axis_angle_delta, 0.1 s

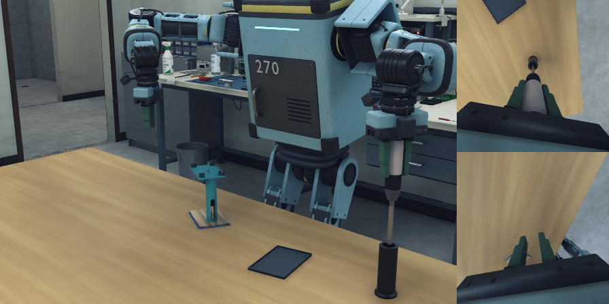R 366 -289 232, 0 0 -100, -87 -50 0, 24. L 406 583 280, 0 1 -100, -87 50 0, 32. Base. Camera 1469 1200 650, -67 -69 -27, -72 70 -1

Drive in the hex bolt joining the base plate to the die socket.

right position: 0.0 0.0 0.0
left position: 0.1 -0.8 4.7; rotation: 0.34 0.94 -0.06 0.1; gripper: 0.0
base: 0.0 0.0 0.0
